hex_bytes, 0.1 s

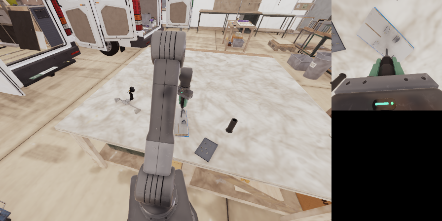R 119 571 682, 0 100 -1, -70 0 72, 32. Base. Camera 736, 0 68 73, 100 0 0

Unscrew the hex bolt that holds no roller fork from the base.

8008008007F9804AA3FFF800800800
